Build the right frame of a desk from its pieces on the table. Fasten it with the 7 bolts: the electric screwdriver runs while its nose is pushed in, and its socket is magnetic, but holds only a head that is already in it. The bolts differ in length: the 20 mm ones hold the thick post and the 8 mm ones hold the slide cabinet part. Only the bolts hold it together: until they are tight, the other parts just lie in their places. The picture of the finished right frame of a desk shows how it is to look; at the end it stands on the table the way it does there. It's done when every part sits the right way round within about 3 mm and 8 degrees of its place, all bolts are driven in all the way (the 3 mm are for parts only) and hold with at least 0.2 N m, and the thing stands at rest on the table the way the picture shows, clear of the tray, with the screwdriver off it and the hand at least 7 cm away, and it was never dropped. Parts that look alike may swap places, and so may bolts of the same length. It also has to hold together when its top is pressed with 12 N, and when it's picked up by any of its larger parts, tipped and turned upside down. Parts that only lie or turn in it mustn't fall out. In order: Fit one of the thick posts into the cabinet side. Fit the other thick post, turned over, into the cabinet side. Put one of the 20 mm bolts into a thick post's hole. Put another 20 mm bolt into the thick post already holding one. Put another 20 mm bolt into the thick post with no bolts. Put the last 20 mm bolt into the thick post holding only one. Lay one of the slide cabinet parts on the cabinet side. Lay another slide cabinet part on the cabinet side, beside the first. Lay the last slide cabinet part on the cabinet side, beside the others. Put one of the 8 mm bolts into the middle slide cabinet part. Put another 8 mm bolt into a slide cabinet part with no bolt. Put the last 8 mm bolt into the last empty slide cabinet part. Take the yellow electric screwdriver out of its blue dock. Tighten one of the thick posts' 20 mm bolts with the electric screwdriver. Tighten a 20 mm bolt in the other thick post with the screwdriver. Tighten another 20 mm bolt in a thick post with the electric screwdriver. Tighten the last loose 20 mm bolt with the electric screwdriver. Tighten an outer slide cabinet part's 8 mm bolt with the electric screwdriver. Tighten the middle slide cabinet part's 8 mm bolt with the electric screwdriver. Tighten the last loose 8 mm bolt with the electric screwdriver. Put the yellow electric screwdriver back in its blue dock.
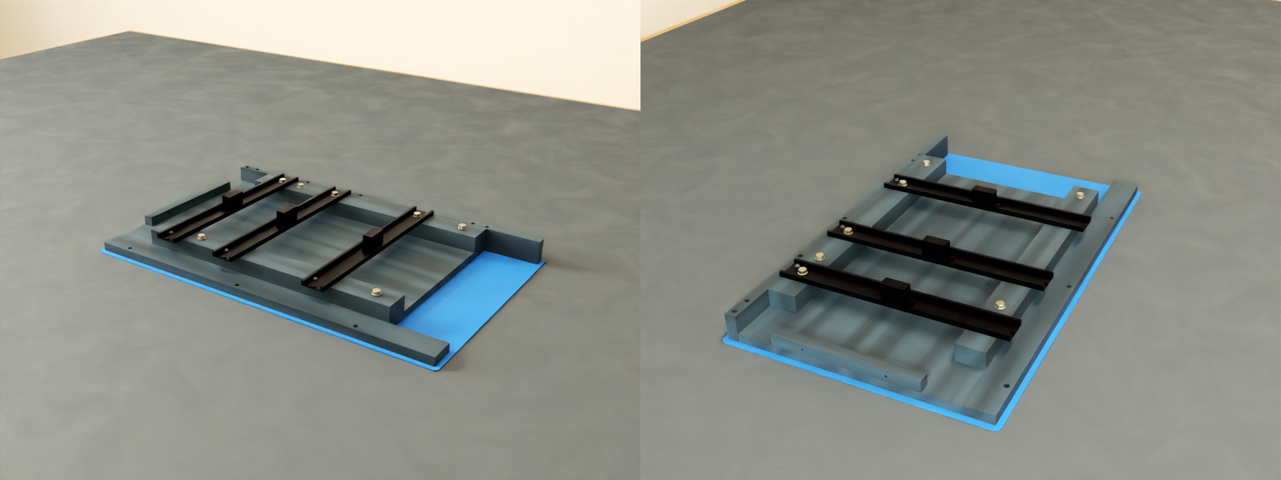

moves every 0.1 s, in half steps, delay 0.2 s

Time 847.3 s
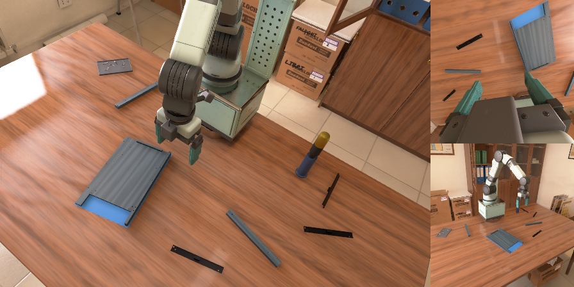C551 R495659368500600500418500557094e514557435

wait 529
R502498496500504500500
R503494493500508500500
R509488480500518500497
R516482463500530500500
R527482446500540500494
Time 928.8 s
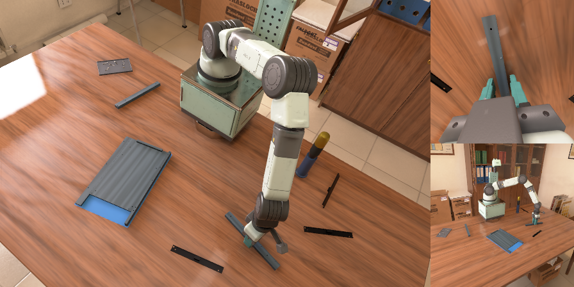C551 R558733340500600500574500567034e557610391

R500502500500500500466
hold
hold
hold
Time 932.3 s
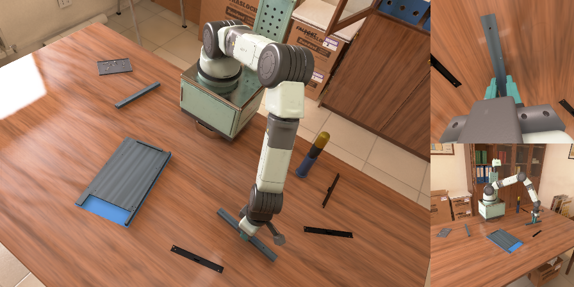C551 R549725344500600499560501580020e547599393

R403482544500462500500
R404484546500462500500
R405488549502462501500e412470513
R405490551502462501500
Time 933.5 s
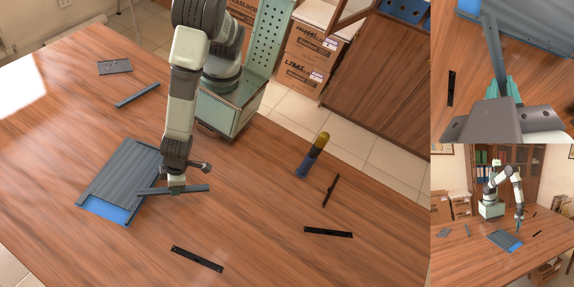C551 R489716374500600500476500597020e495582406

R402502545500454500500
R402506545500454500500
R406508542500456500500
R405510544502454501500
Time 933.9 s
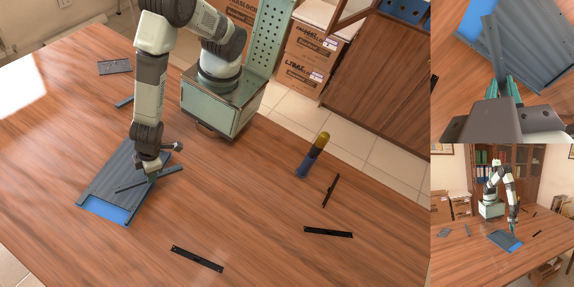C551 R468716384500600500445500584020e478583416

R409514544502452501500
R415520542500452500500
R427528538500454500500
R442534534499458502500e443538541
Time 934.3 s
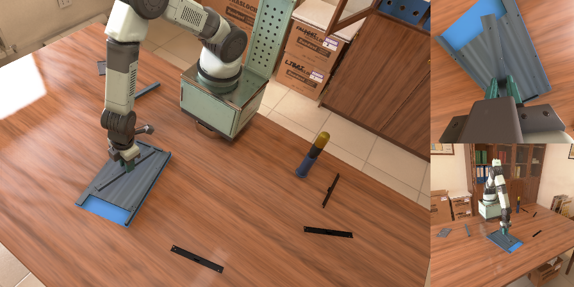C551 R449719393500600500421500561020e463588427

R463538521499470502500
R479536513500482500500
R493526506500492500500
R497516501
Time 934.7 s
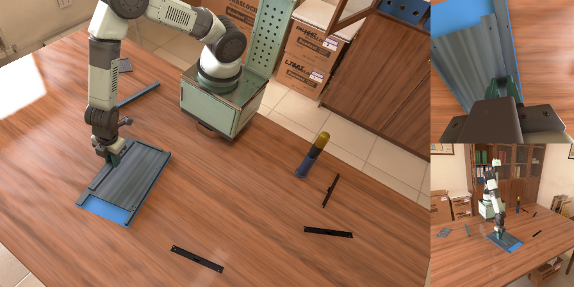C551 R438726399500600500407500538020e453596433

hold
hold
hold
hold
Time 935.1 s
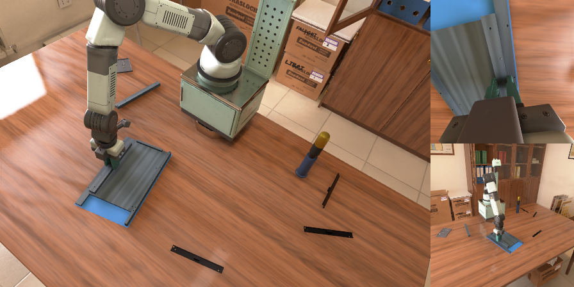C551 R438729399500600500407500536020e453597432

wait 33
R500502500
R501504498
R499506497
R498508499
R498508499
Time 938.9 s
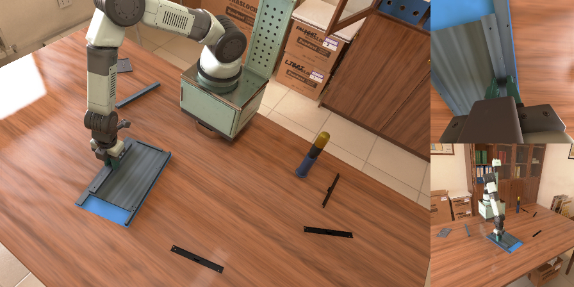C551 R438730399500600500407500536020e453598431

R500508500
hold
R500502500
hold
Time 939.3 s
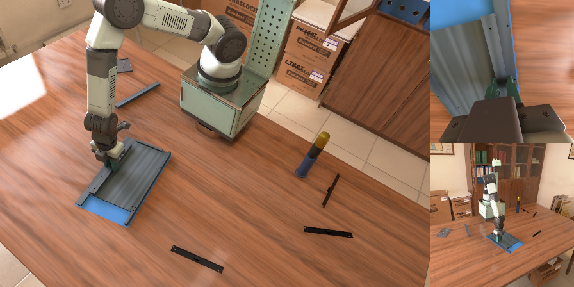C551 R437731399500600500407500536020e452599431

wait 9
R503502499
hold
hold
R503502499
hold
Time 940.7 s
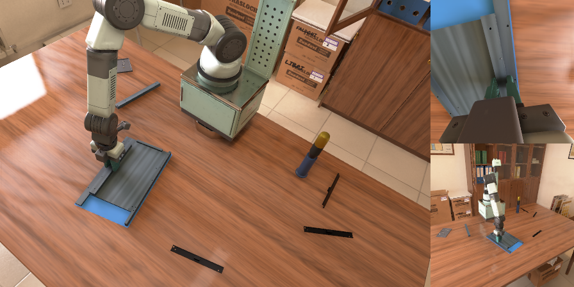C551 R437732399499600500407499536020e452599430

hold
Re502500494
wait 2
R503502499499500497515
hold
R503502499500500500504
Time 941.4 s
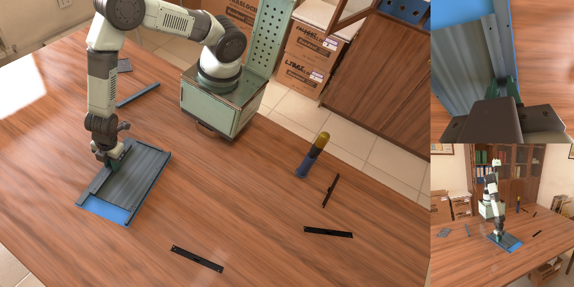C551 R437732399499600500407499536020e453599430

hold
R500500500500500500500
hold
R500500500500500500504
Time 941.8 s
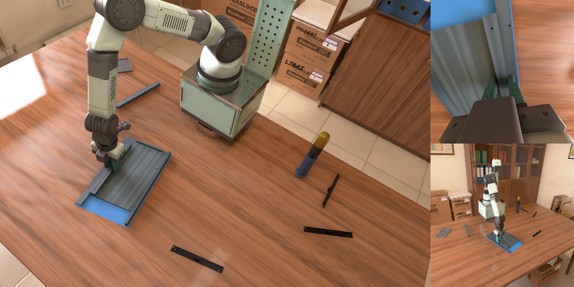C551 R438732399500600500406500535024e453599430

hold
R500500500500500500505
hold
hold
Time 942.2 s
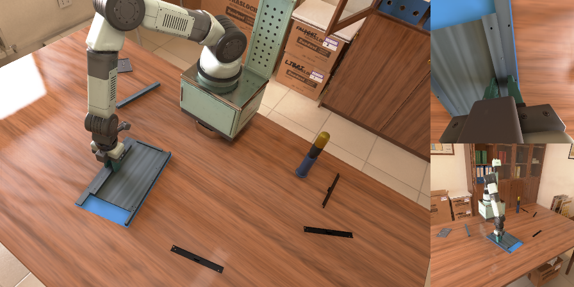C551 R438732399500600500406500535029e453599430

R500496500
R500492500500500500504
R500484500
R500472500500500500508
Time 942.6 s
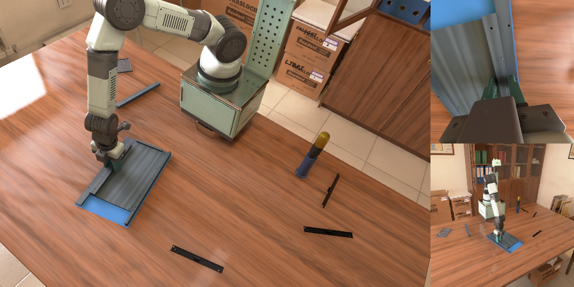C551 R438731399500600500406500535033e453598430

R500460500
R500454500
R500460500
R500470500
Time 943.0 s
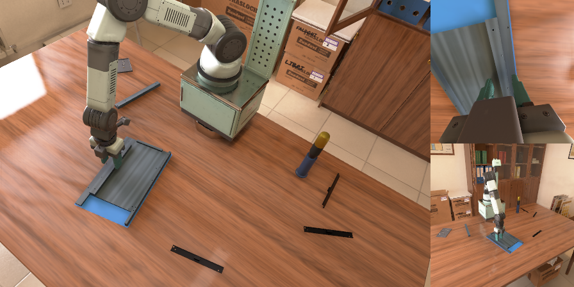C551 R438724399500600500406500535041e455593433

R500482500
R500494500500500500505
hold
hold
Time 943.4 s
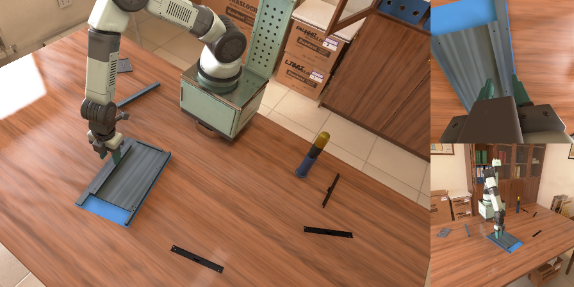C551 R438719399500600500407500536041e456590435

R500500500
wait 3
R500500500500500500503
hold
hold
R500500500500500500494
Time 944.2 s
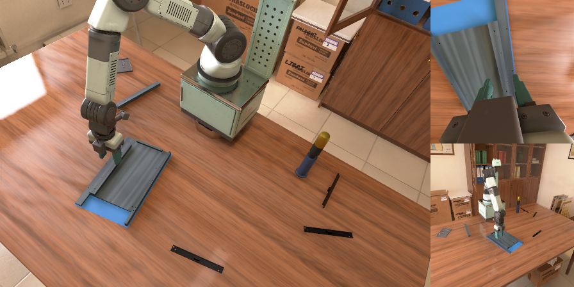C551 R438719399500600500407500535049e456590435

hold
hold
hold
hold
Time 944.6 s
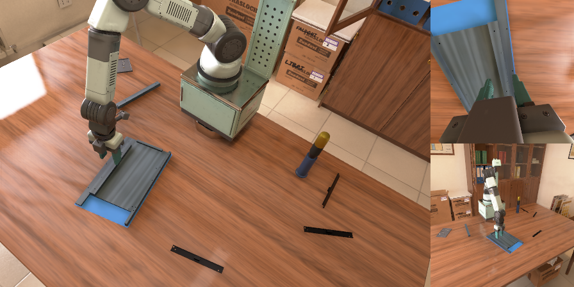C551 R438719399500600500407500535043e456590435

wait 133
R498492504
R496482509500502500504
R490470524500504500500
R484460539500506500503
R477456560501508498500
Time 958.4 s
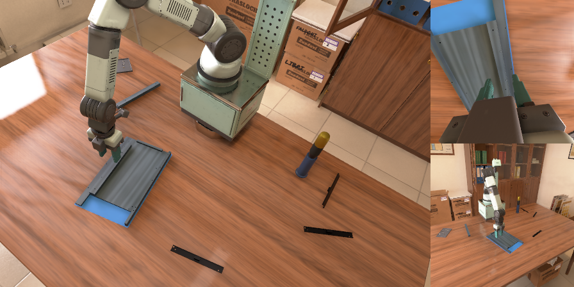C551 R437716401500600500407499537047e457587438

R472456575501508498500
R472464586500508500500
R473470593500508500503
R477476599500508500500
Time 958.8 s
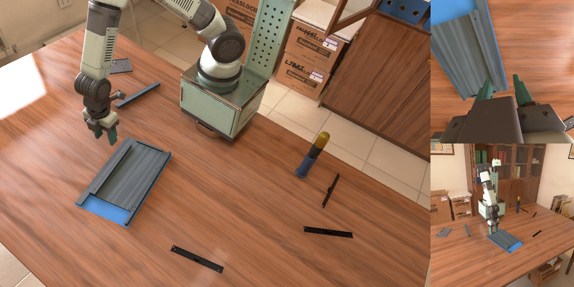C551 R432707416500600500409500542046e458580451

R482480599500508500500
R488484599500508500500
R494486602500508500504
R498488601500508500500
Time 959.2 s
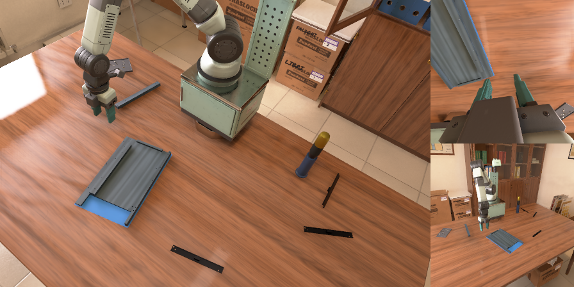C551 R428703437500600500412500547049e460575466

R503490606500508500500
R510492604501508498500
R514494600501508498503
R521496598502508501500
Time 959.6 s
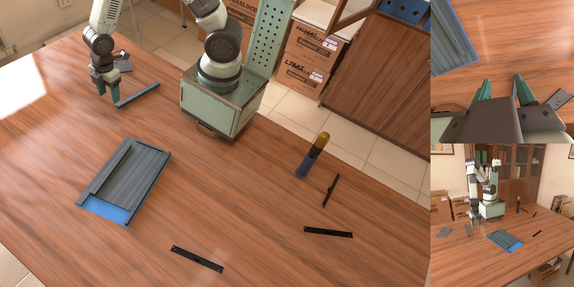C551 R428700459500600500415500552053e464571480

R528498597502508501500e528490557
R532502592500510500500
R537506592500510500503
R543510588500510500500
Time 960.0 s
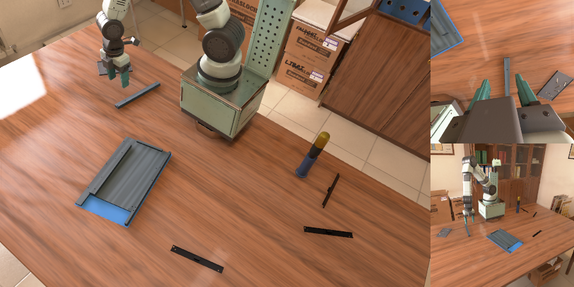C551 R434700479500600500418500557056e469569492

R545512582500508500500
R546520576500510500500
R543526566500510500500
R537530551501508498500
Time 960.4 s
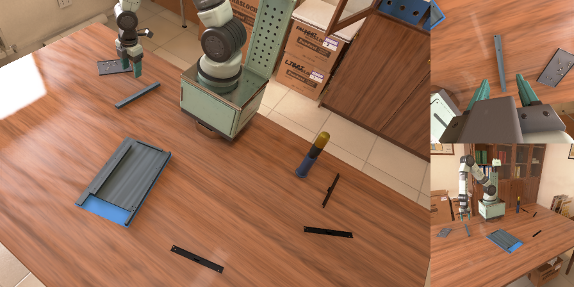C551 R443703496500600499422500563059e474569501

R527530533501506498500
R516524520
R505516509502502501500
R500508504
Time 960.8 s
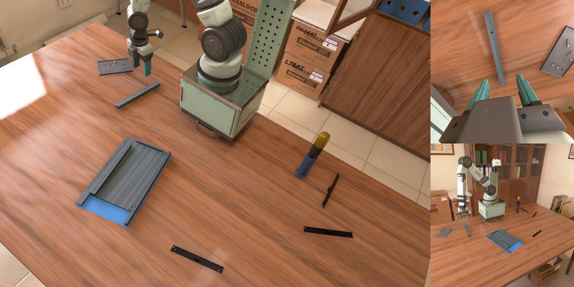C551 R449709504501600499425501567059e472572505

hold
R500500500
hold
hold
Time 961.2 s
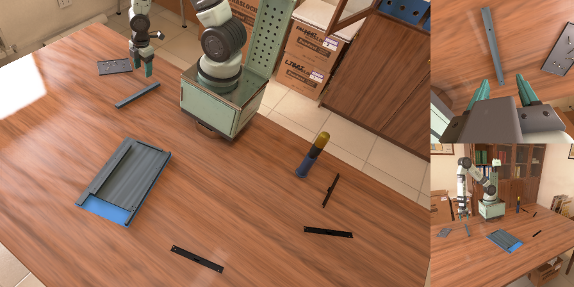C551 R449710505500600500426500567059e471573504

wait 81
R497504497502500496503
R493508491508500492500
R485516478515500485494
R476526466525500478500
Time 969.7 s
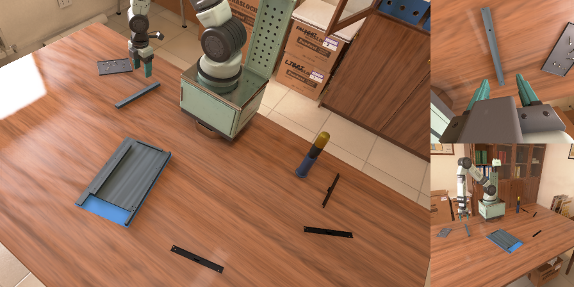C551 R449711504503600502426500567062e469573502

R469532456533500473486
R465534450537500468500
R463534449538500466495
R463534449538500466500
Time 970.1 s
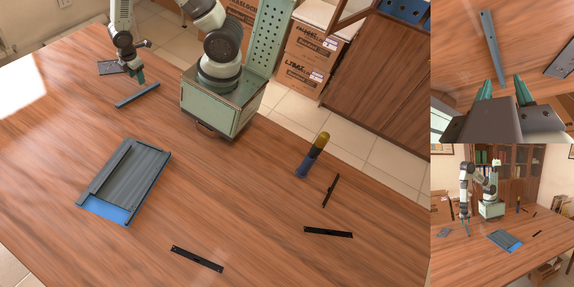C551 R443717495522595523426500567048e452583480

R464534448537500468495
R464534448537500468500
R468530454532500470500
R474528463525500476500
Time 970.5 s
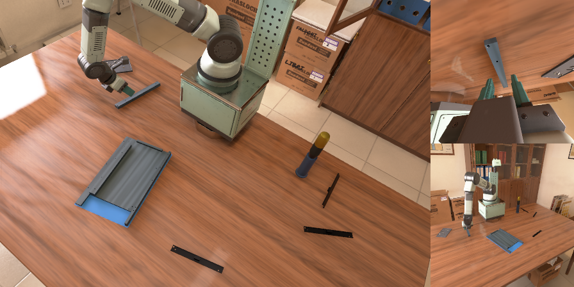C551 R435724485542577547426500567039e440603461

R483524478517500486500
R494522489
R498518499503500499503
R499516502
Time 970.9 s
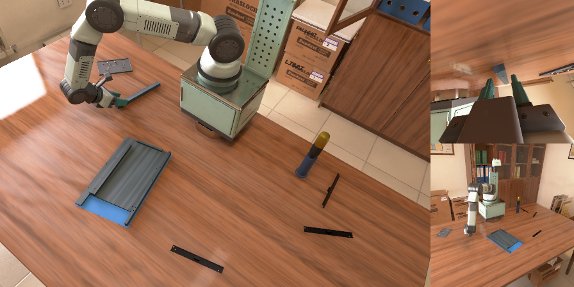C551 R431729479551564557426500567039e436618453

R498512499
R500508500500500500495
R500504500500500500460
R500502500500500500460
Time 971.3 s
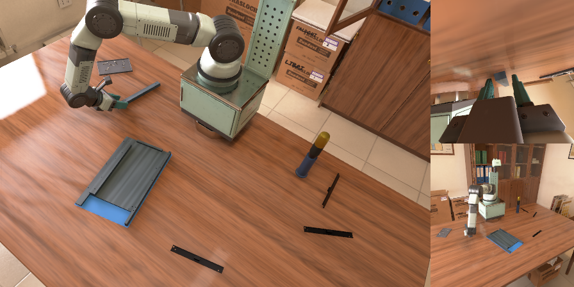C551 R431732479551564557426500567042e436621453

R500500500500500500462
hold
hold
hold
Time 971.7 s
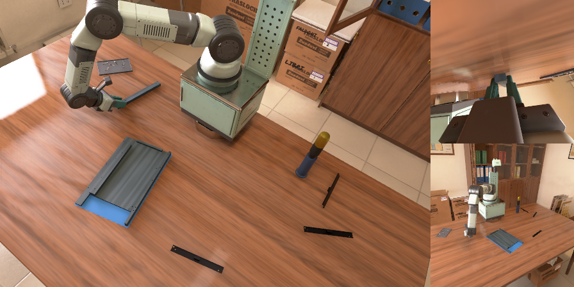C551 R431732479551564557426500567021e436621453

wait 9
R500498500
R500490500497498501500
R502476501493498506500
R502456501486500512500e515430526
R501436498480500516500
R499418493475498522500
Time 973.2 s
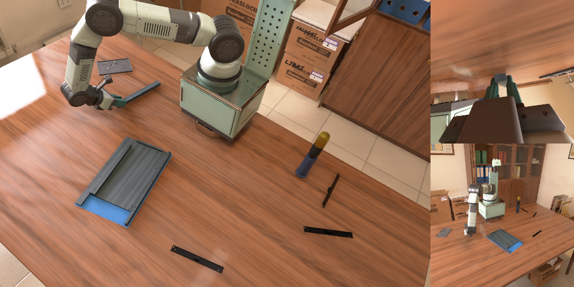C551 R431729479549568555425500567021e437613455

R499408487472496525500
R499408471467494525500
R499408461465492526500
R495410446464488528500
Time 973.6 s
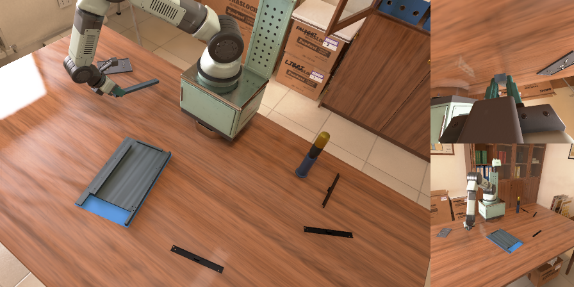C551 R431712477535584542424500565021e449587463

R493420436464486528500
R491426424460484528500
R491438424459482526500
R488446425457482525500
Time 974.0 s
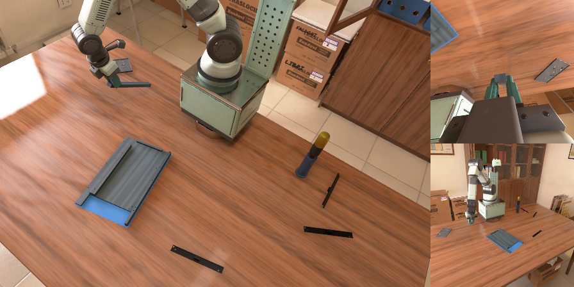C551 R430694465513597519418499558021e468568470

R488454427455482524500
R489468439453482523500
R493480451454484522500e513506592
R496494468452488521500
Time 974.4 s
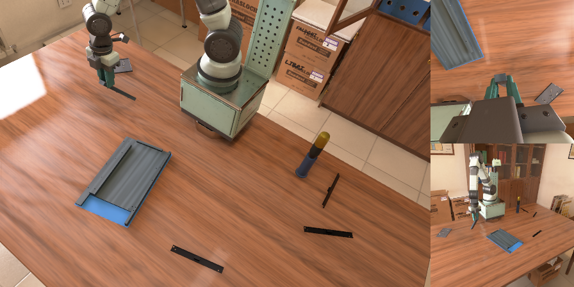C551 R428683450494599489411500546021e478561480

R498506484452490521500
R502514501455494518500
R505518509461496516500
R504516510469498511500
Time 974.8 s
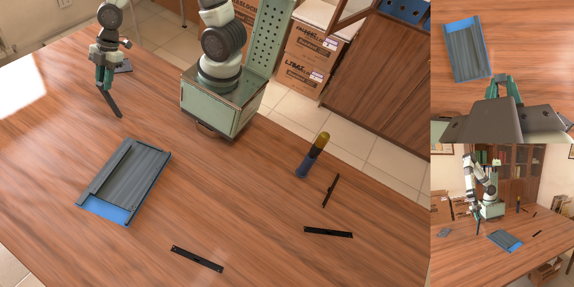C551 R427682444482588457408500538021e478570507

R502512510479500508500
hold
R501502503
hold
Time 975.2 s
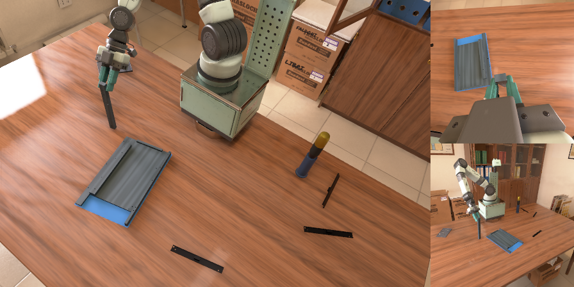C551 R428685446476577441407500538021e478582525

hold
hold
hold
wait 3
R500504500
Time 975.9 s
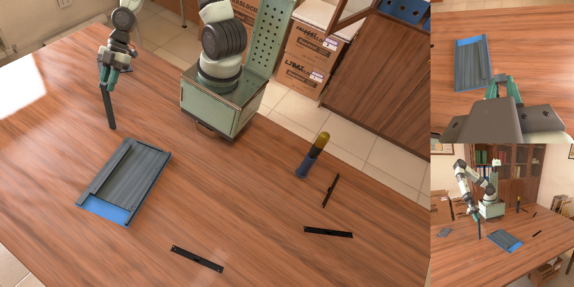C551 R428685446476577441407500538021e478582525

R500506500
R500508500
R500506500
R500500500
hold
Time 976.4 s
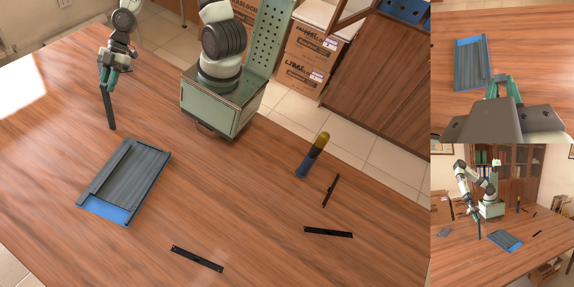C551 R428686446476577441407500538021e478582526

hold
hold
hold
hold
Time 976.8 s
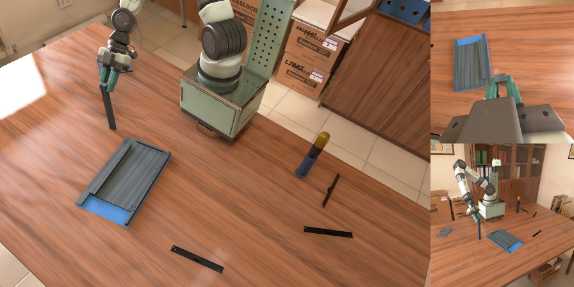C551 R428686446476577441407500538021e478582525

hold
hold
hold
R500500500500500500515
R500500500500500500510
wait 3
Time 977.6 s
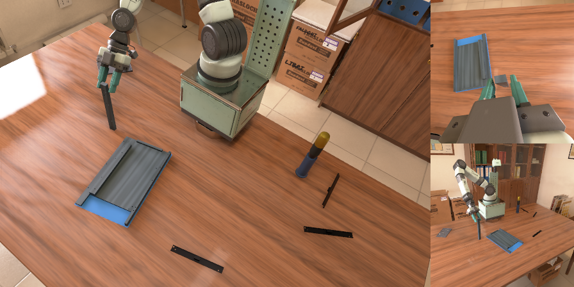C551 R428686446476577441407500538031e478582525

R500500500505500498500
R500500500513500495500
R501502498526500489500
R500504496539500484500
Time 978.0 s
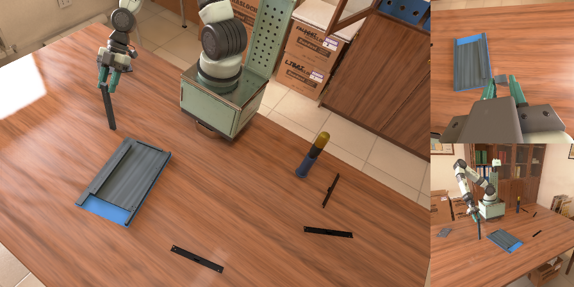C551 R428686446477580444407500538031e477579521

R500502496547500481500
R497498497550500480500e493446338
R497498497550500480500
R497500497552500479500e485490376
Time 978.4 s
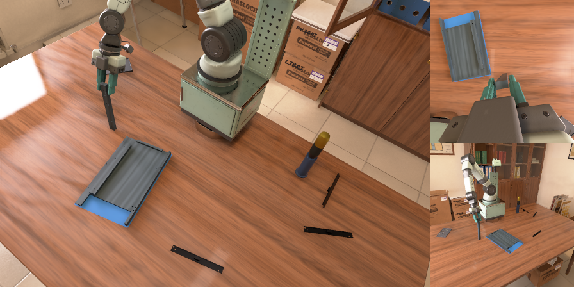C551 R428687445489595471407500537031e475565490

R497500497555500478500
R498500499555500478500
R499500497557500479500
R499502497556500480500
